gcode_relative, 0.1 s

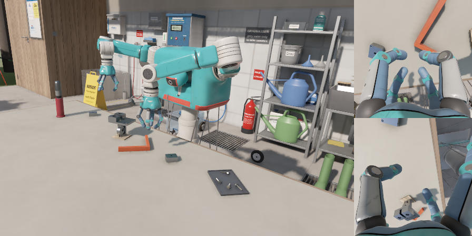R 395 -247 178, -1 1 -100, -58 81 1, 54, tips 0 -33 123, 96 0 109, 0 34 123, -96 0 108. L 457 216 118, 1 0 -100, 67 -75 1, 32, tips 0 23 123, 23 0 123, 0 -22 123, -23 0 123. Base. Camera 1041 986 470, -66 -69 -31, -73 68 6

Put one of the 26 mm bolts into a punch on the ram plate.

T1 G91 G1 X-0.1 Y0.0 Z-0.4 A0.0 B0.0 C0.0 S53.8
T2 G91 G1 X-4.4 Y21.3 Z-3.1 A-0.1 B-0.1 C1.6 S31.8
